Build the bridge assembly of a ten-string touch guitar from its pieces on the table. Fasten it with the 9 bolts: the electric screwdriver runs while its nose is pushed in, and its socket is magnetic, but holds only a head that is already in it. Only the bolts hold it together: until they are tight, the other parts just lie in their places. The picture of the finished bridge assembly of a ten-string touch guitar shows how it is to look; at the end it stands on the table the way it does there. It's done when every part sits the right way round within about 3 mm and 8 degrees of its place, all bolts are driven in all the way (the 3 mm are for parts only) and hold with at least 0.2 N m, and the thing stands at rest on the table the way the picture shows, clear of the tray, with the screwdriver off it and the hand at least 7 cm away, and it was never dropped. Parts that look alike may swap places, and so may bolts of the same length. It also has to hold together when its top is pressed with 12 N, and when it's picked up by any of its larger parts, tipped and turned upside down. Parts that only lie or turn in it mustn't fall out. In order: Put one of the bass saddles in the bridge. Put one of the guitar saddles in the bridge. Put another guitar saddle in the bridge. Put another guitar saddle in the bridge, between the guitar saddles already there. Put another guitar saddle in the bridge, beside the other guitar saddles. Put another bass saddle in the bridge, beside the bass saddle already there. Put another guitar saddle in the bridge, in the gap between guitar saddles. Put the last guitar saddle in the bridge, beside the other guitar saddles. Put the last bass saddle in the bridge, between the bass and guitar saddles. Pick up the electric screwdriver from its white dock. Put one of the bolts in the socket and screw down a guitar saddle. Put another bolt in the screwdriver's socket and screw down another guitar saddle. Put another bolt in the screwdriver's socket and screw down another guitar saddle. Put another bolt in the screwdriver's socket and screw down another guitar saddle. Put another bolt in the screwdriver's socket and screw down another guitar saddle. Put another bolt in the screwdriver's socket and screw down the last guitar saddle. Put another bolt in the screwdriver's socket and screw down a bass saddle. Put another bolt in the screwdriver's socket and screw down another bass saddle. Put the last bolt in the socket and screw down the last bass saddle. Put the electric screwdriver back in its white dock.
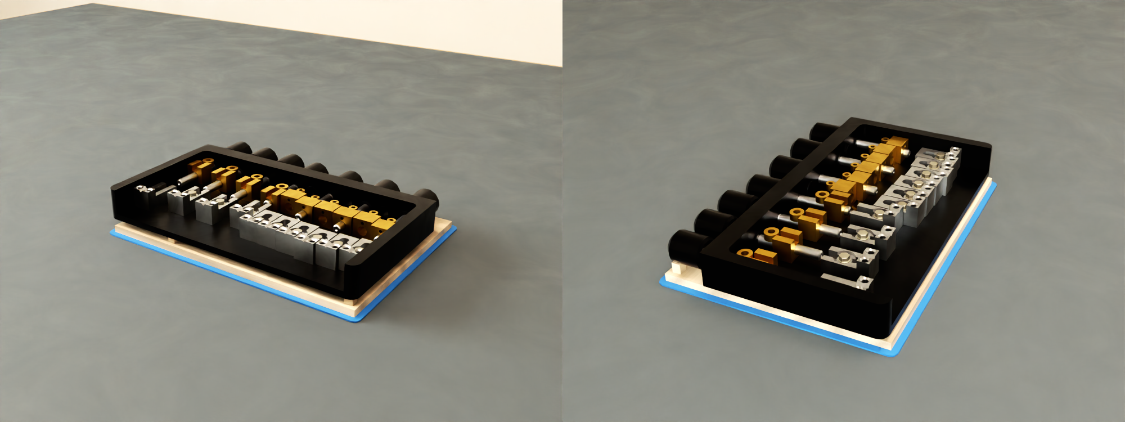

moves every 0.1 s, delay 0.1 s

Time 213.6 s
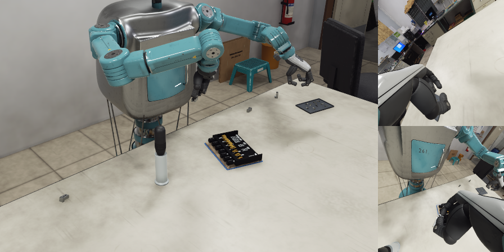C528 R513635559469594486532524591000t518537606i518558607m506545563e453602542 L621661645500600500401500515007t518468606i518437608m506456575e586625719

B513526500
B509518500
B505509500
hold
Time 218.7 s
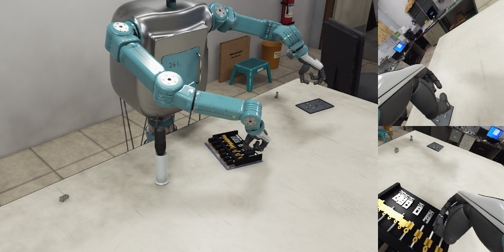C528 R562694571467593518590525536000t518537606i519557607m506545563e488629563 L632660648500600500401500515007t518468606i518437608m506456575e600625723

R500506500t500506497
R500504500
R500503500
hold
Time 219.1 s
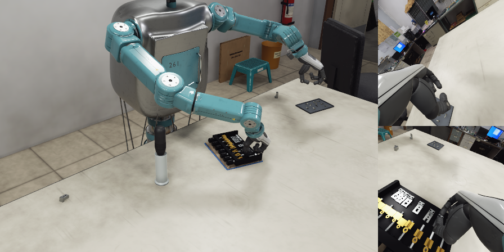C528 R562696571467593518590525536000t518537606i519557607m506545563e489630564 L632660648500600500401500515007t518468606i518437608m506456575e600625723

R500502500t500505498i500496498
Rt500502499i500498499
Rt500499500i500501500
Ri500502500
Rt500498500i500503500
Ri500502500
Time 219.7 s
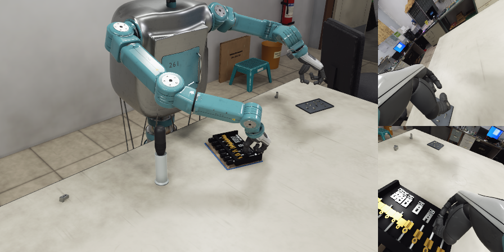C528 R562696571467593518590525536000t518536606i519558607m506545563e489630564 L632660648500600500401500515007t518468606i518437608m506456575e600625723

Rt500497500i500502500
R500499500499500503500t500495502i500502500
R500498500498500505500
Rt500497500m500499503
R500499500t500500499m500499506
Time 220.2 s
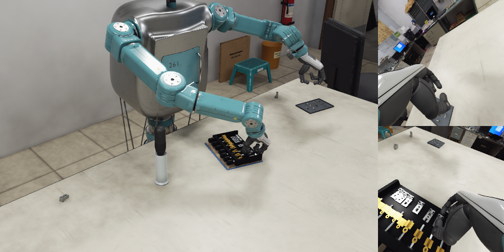C528 R562696571464592517589528536007t518532607i519561607m506545563e491629566 L632660648500600500401500515007t518468606i518437608m506456575e600625723

Ri499501501
Rm500500506
Rm500500506
Rm500500502
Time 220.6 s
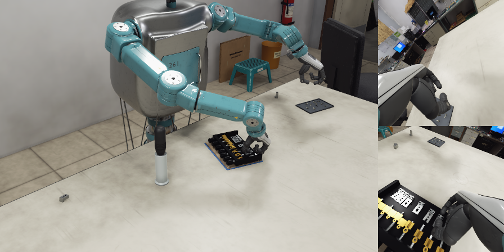C528 R562696571463592517589529535006t518532606i518562608m506544569e491629566 L632660648500600500401500515007t518468606i518437608m506456575e600625723

Rm500500502
Rm500500502
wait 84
R500498500
R500493500
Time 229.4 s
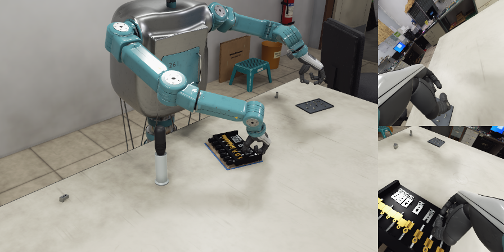C528 R562696571463592517589529535006t518532606i518563608m506543574e491629566 L632660648500600500401500515007t518468606i518437608m506456575e600625723

R499485499
R494474496499500499500
R489464492499500498500e479482476
R485458487499500497500
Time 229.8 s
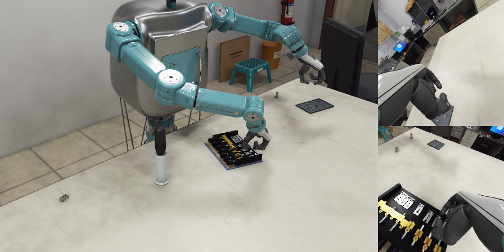C528 R561690571464592516589529535006t518532606i518563608m506543574e488626562 L632660648500600500401500515007t518468606i518437608m506456575e600625723

R482457485499500496500
R478458483498500495500
R473461480498499495500
R470463478499499496500
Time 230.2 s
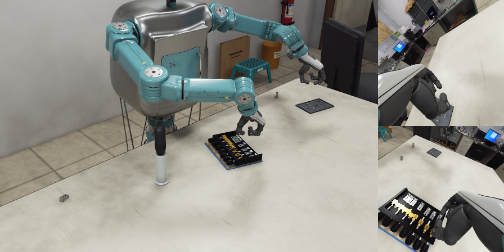C528 R554672565470594513591524534006t518532606i518563608m506543574e476618551 L632660648500600500401500515007t518468606i518437608m506456575e600625723

R469464478499499496500
R468466479499499496500e464483487
R468468478498500496500
R467471476498500496500
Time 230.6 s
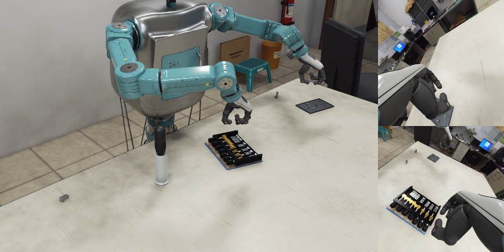C528 R541656555477597510592518535006t518532606i518563608m506543574e460612544 L632660648500600500401500515007t518468606i518437608m506456575e600625723

R466473475499499496500
R464476474499499496500
R463478474498500496500
R462480473498500496500
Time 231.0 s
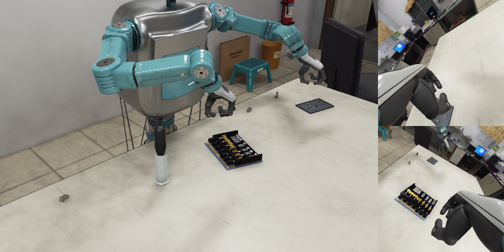C528 R526645545483598508593513535006t518532606i518563608m506543574e444608542 L632660648500600500401500515007t518468606i518437608m506456575e600625723

R461483472499499496500e465492503
R459486471499499496500
R458488470498500496500
R458490470498500496500
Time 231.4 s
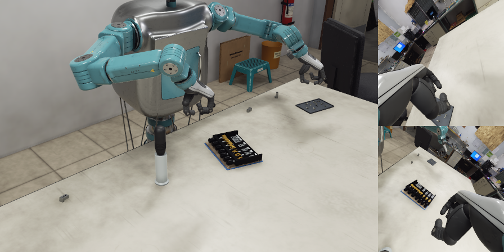C528 R512638534489599505593508536006t518532606i518563608m506543574e429605543 L632660648500600500401500515007t518468606i518437608m506456575e600624723

R459492471498499496500
R458494471498499496500
R460496472498500496500
R468498477498500497500
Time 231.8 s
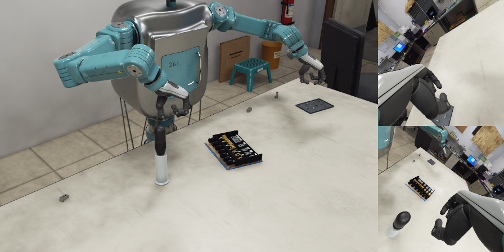C528 R492633520497600502593502536006t518532606i518563608m506543574e417605546 L632660648500600500401500515007t518468606i518437608m506456575e600625723

R478501483499500498500
R489501492
hold
R500500500
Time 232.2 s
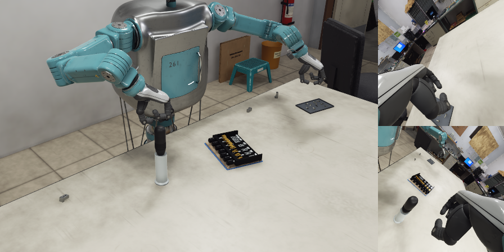C528 R482633513501600500593499536006t518532606i518563608m506543574e412605548 L632660648500600500401500515007t518468606i518437608m506456575e600625723

hold
hold
B499500500
B493497500
B481491500
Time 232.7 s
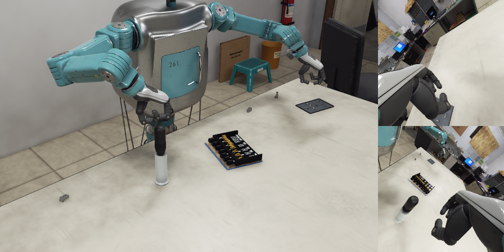C528 R482633513500600500593500536006t518532606i518563608m506543574e412605548 L632661648500600500401500515007t518468606i518437608m506456575e600625723

R498499501 B468486499
B457481499
B450478499
B447477499
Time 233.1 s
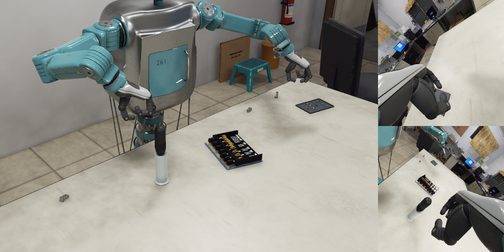C528 R466633520500600500593500536006t518532606i518563608m506543574e400604554 L616660654500600500401500515007t518468606i518437608m506456575e587625728

B447477499
B452479500
B460482500
B470487499
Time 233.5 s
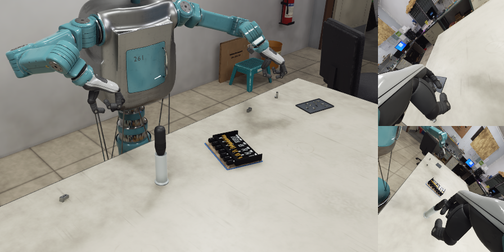C528 R443633530501600500593499536006t518532606i518563608m506543574e376604564 L593660664500600500401500515007t518468606i518437608m506456575e564625738

B482492499
hold
hold
hold
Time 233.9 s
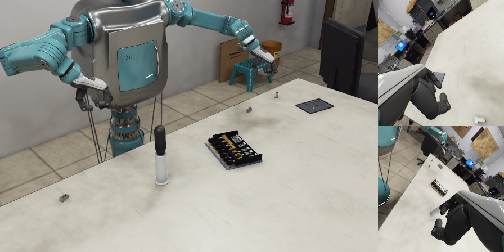C528 R436633533501600500594499535006t518532606i518563608m506543574e367604569 L587660667500600500401500516007t518468606i518437608m506456575e555625742

hold
hold
hold
hold
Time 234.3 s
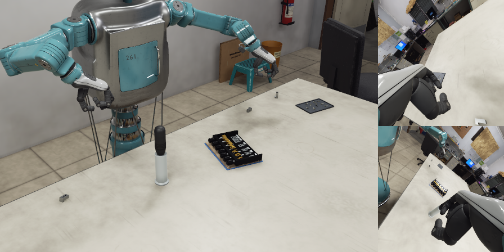C528 R437633533500600500594500535006t518532606i518563608m506543574e368604568 L587660667500600500401500516007t518468606i518437608m506456575e556625742

hold
hold
hold
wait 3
L496501505500497500500
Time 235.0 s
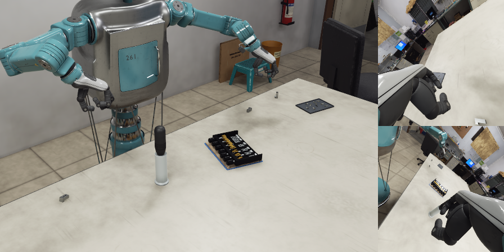C528 R437633533500600500594500535006t518532606i518563608m506543574e368604568 L587660667500600500401500516007t518468606i518437608m506456575e556625742

L490502513500490500500
L484507521500483500500
L480515526500478500500
L478524527500475500500
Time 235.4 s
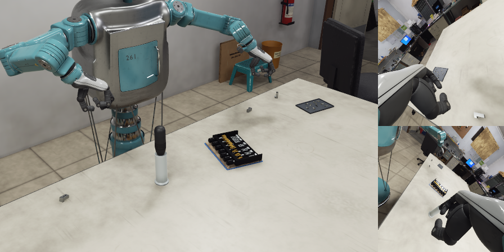C528 R437633533500600500594500535006t518532606i518563608m506543574e367604568 L583662672500600500400500502007t518468606i518437608m506456575e555625744

L479530526500474500500
L481535523501474501500
L484538521501474501500
L488541518501474500500e494518495
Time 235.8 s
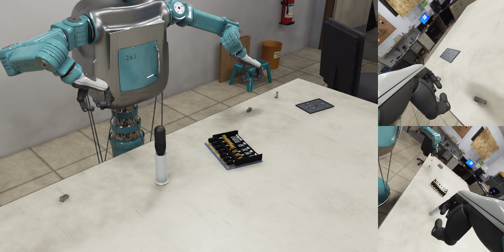C528 R437633533500600500594500535006t518532606i518563608m506543574e368604568 L574674683500600499406500465007t518468606i518437608m506456575e552630746

L491542515500474500500e496514492
L494538511500477500500
L495530507500482500500e496512492
L497519505500489500500
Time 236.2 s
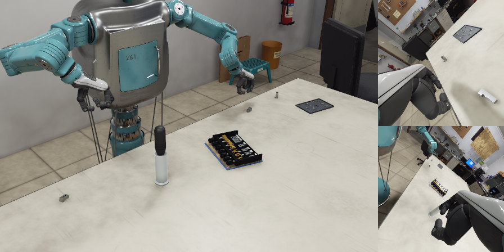C528 R437633533500600500594500535006t518532606i518563608m506543574e367604568 L570691689500600500425500434007t518468606i518437608m506456575e550637744

L499508502500495500500
hold
L500500500
L500500500
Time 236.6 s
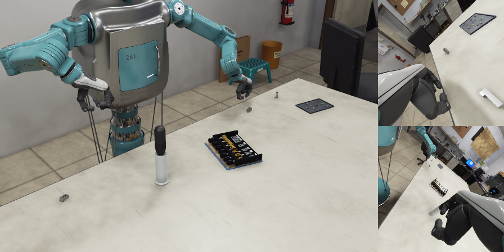C528 R437633533500600500594500535006t518532606i518563608m506543574e367604568 L569696690500600500432500426007t518468606i518437608m506456575e549639742

hold
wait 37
L500500497498500498500t499505500i499495499
L501501490493500493500t499510501i499490499
L501502482488500487500t499509500i499490500
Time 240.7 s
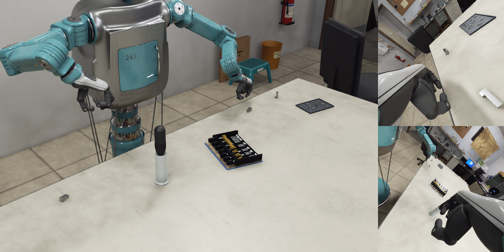C528 R437633533500600500594500535006t518532606i518563608m506543574e367604568 L569696690501600499432500426008t518469606i518437608m506456575e549639743

L501502476484500481500t499507500
L502502473481500479500
L502502471480500478500
L503503471480500478500
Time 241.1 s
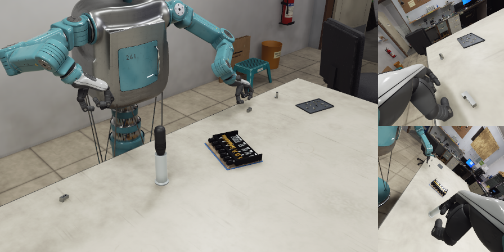C528 R437633533500600500594500535006t518532606i518563608m506543574e367604568 L571697679525594477432500426022t517479606i517427608m506456575e546643742

L503505472480500478500e481527495
L502508478484500482500e475530497
L501511488491500490500e478524498
L501511495e484514499
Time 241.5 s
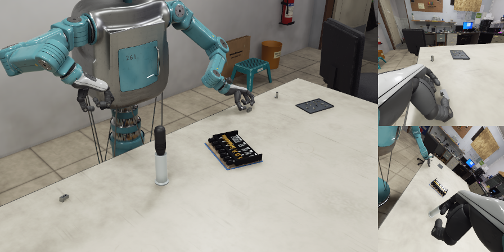C528 R437633533500600500594500535006t518532606i518563608m506543574e368605568 L573698667550573454432500426023t516479606i517427608m506456575e539654740

L501508499
L500504500e493506501
L500502501
Lt501495500i500505500e494505501
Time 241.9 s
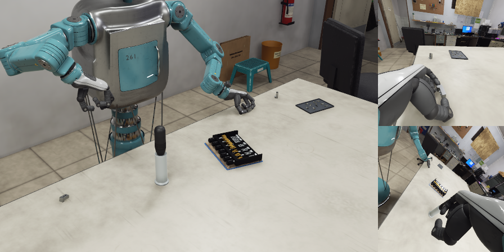C528 R437633533500600500594500535006t518532606i518563608m506543574e367604568 L574701666552570452432500426023t516479606i517427608m506456575e534658740

Lt501489500i501511500
Lt500498499i500502499m500500499
Lt500496498i500503498m500500497
Lt500495498i501504497
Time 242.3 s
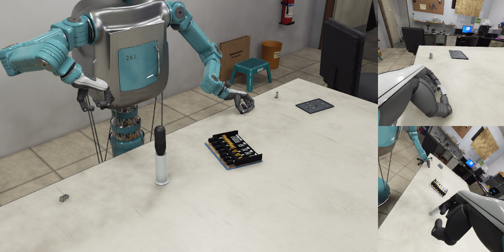C528 R437633533500600500594500535006t518532606i518563608m506543574e368605568 L574702666552571452432500426014t517473607i517433608m506456574e532659740

Lm500500497
Lt500495499i501506499m500500497
Lt500495499m500500497
Lt500494498m500500497
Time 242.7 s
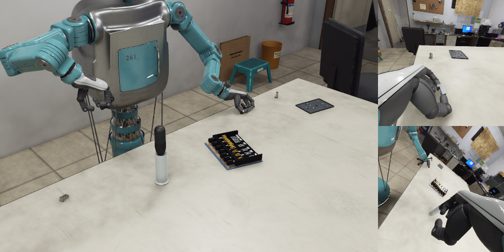C528 R437633533500600500594500535006t518532606i518563608m506543574e367605568 L574702666552571452432500426013t517472606i518433607m506456571e532659740

Li501507498m500500497
Lm500500497
L500500500501500500500m500500497
L500499500503500503500m500500497e498502498
L501497500507500508500e497504495
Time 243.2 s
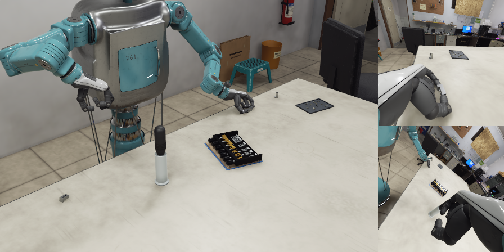C528 R437633533500600500594500535006t518532606i518563608m506543574e368605568 L574702666552571453432500426013t517473606i518433607m506456566e532659740

L501495499513500515500m500499498
L501495499519500520500t501493498
L501497498521500523500
L501498497520501524500e522488469
